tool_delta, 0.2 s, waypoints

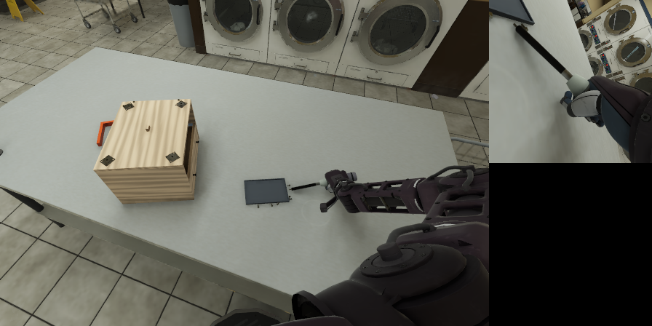R 305 688 440, 29 93 23, -22 -17 96, 0, tips 30 53 86, 17 30 59, 5 29 59, -7 25 55, -18 24 54. Base. Head -26 51. Camera 698, 0 78 62, 100 0 0

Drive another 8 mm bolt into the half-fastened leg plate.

R500500499500500500500t499502499i501509487m499509490r499510491l500509485 B500500500 E501500
